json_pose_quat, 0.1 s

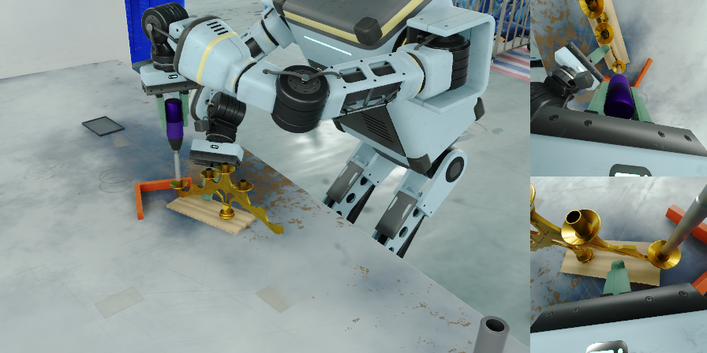R 503 12 785, 53 47 -70, 66 -75 -1, 0. L 548 -37 955, 0 1 -100, 99 -17 0, 36. Base. Camera 1000 1012 1442, -48 -73 -48, -84 54 1
{"right": {"position": [0.503, 0.012, 0.785], "rotation": [0.137, -0.865, -0.323, -0.359], "gripper": 0.000}, "left": {"position": [0.548, -0.037, 0.955], "rotation": [0.004, -0.765, -0.644, -0.005], "gripper": 0.036}, "base": [0.000, 0.000, 0.000]}

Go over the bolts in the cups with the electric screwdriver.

{"left": {"position": [0.548, -0.037, 0.954], "rotation": [0.006, -0.764, -0.645, -0.004], "gripper": 0.000}}
